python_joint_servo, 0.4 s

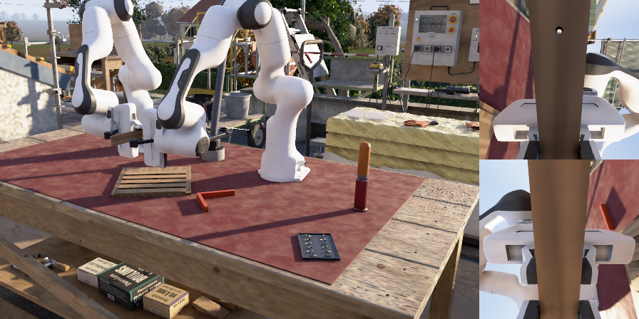R joints -14 19 36 148 106 74 -77, 408 -21 949, 0 100 0, 0 0 -100, 33. L joints 15 19 8 142 111 80 -73, 440 1 949, 0 -100 0, 0 0 100, 33. Camera 1625 1195 1341, -80 -52 -28, -55 84 1
right.servo_j([-0.251, 0.328, 0.624, 2.578, 1.859, 1.300, -1.350])
right.gripper.move(0.033)
left.servo_j([0.269, 0.325, 0.141, 2.477, 1.939, 1.401, -1.267])
left.gripper.move(0.033)

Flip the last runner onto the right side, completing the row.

right.gripper.move(0.000)
left.gripper.move(0.050)
